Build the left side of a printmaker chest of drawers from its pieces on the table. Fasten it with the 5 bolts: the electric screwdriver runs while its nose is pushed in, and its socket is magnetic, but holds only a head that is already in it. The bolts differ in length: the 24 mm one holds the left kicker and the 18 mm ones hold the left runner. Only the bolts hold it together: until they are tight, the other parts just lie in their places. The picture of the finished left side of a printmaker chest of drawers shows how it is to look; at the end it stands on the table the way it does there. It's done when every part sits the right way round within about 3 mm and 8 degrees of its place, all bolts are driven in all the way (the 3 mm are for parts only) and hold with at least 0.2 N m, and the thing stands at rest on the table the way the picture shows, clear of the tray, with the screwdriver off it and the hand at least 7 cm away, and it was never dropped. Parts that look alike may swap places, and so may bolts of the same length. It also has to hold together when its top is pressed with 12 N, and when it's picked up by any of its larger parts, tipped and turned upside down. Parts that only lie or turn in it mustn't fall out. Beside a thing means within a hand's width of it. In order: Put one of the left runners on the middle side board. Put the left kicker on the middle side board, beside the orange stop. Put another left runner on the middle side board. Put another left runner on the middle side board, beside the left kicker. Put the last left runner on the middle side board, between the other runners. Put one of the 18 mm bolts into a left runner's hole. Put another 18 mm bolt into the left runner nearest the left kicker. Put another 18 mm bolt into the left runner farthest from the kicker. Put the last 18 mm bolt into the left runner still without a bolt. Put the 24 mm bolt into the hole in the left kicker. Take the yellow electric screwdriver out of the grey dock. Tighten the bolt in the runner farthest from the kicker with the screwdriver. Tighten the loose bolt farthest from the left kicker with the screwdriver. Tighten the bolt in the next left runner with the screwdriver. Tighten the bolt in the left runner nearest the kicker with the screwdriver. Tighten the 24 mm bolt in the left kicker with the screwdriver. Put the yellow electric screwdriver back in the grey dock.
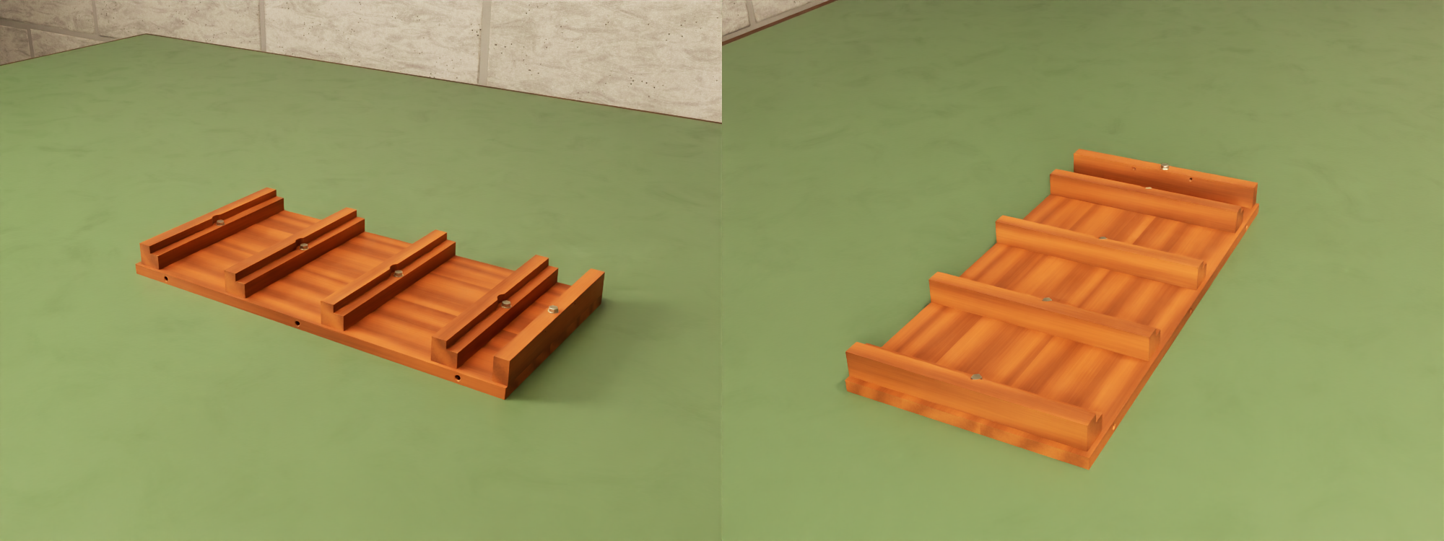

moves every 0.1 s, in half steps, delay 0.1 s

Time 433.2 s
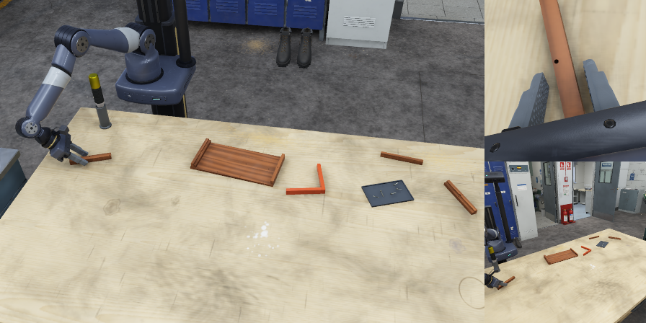C541 R348809607565575513520500402039e344717659

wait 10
R501498502500500500460
hold
hold
hold
hold
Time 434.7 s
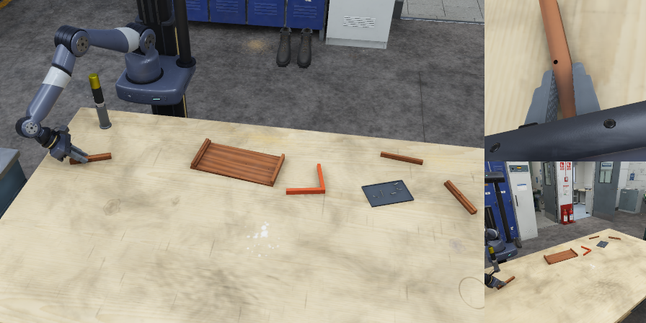C541 R348809607565575513520500402018e344717659

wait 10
R501492502
R501482502
R507464497500502509500
R515448491499504521500
R528440485496508533500
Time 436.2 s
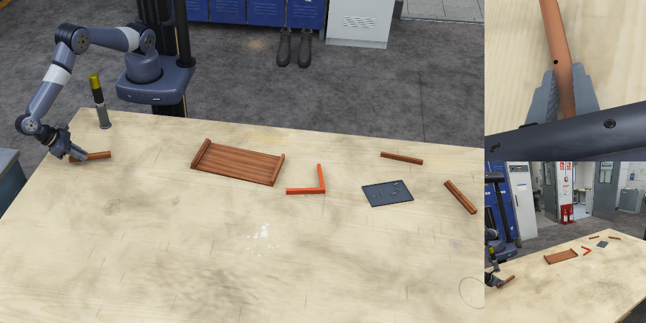C541 R349806606564576513520500402017e346714660

R540442481492512544500
R545448479491512551500
R544450475494512554500
R544454475498512552500
R543460478501512553500
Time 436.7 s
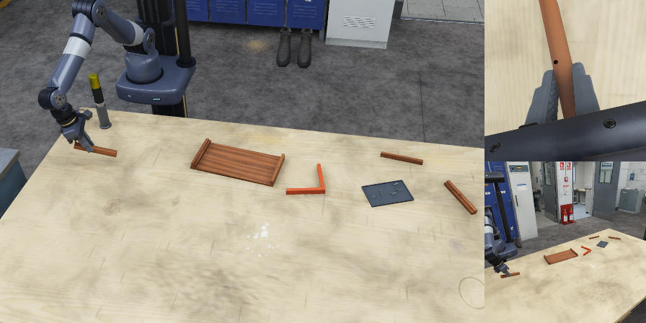C541 R359791600528596503510501400017e365693668

R543468480501512553500
R544472475499512554500
R543480473499512554500
R544490472499512554500
R544498472499512554500
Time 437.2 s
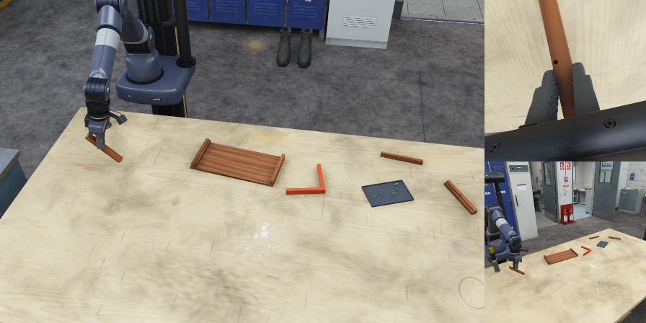C541 R371783593480598503497502400017e384689668

R545502474501514553500
R540504477503512549500
R535506477507510548500
R531510481505510539500
R526514490503508530500
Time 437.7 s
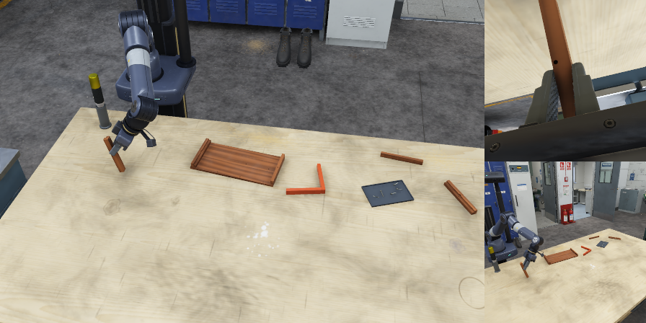C541 R383783586437577509486500401017e402706657

R516516497502506519500
R506516499502502510500
R500516500
R498514501
R498510501
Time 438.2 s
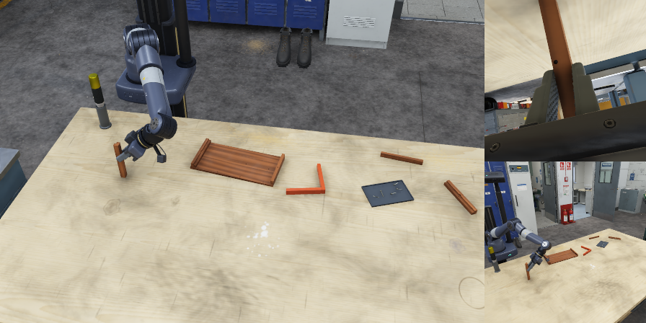C541 R387787584426566514481500402017e408718652

hold
hold
hold
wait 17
R499500503499500498530
hold
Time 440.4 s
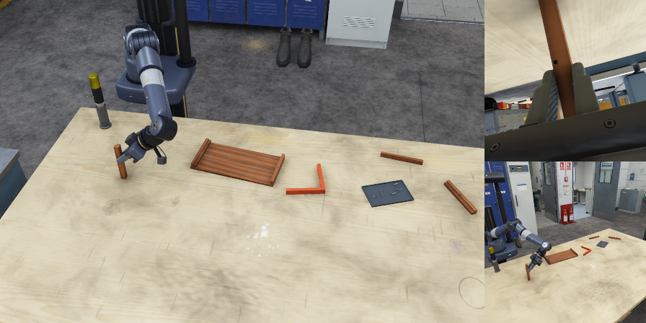C541 R387789584426566514482500402017e408719651

hold
hold
hold
hold
hold
